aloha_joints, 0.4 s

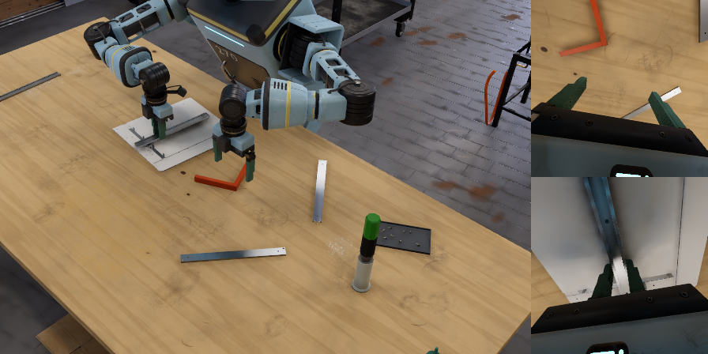R joints 101 26 -85 117 72 -94 -84, 398 -67 790, 0 0 -100, 12 99 0, 24. L joints 134 66 -100 116 -84 89 -131, 455 329 912, -1 0 -100, 0 100 0, 110. Torso joints 356. Base. Camera 1431 1329 2036, -57 -52 -64, -69 72 3
[2.341, 1.147, -1.749, 2.018, -1.469, 1.561, -2.278, 1.00, 1.757, 0.462, -1.484, 2.048, 1.260, -1.648, -1.467, 0.22, 0.356, 0.000, 0.000, 0.000]

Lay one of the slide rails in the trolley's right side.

[2.341, 1.145, -1.750, 2.018, -1.470, 1.563, -2.278, 1.00, 1.748, 0.465, -1.490, 2.049, 1.251, -1.641, -1.468, 0.00, 0.356, 0.000, 0.000, 0.000]
